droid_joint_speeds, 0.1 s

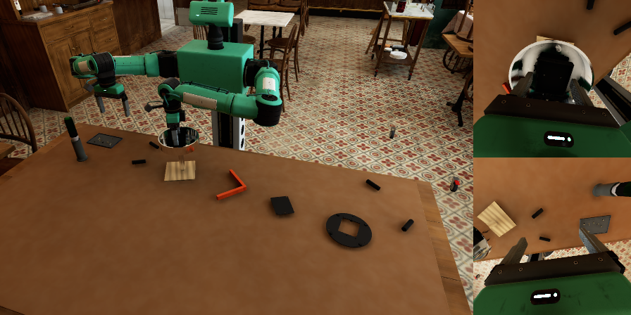R joints 94 62 -73 119 -78 107 -121, 476 -306 253, 0 0 -100, 0 -100 0, 110. L joints 93 16 -83 106 95 -97 22, 482 -28 182, 0 1 -100, -93 -38 -1, 78. Torso joints 526. Base. Camera 1453 521 864, -78 -23 -59, -29 96 0

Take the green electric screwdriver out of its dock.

[0.00, 0.00, 0.00, 0.00, 0.00, 0.00, 0.00, 0.00, 0.16, -0.03, 0.15, -0.11, 0.19, -0.15, -0.04, 0.29, 0.000, 0.000, 0.000, 0.00]
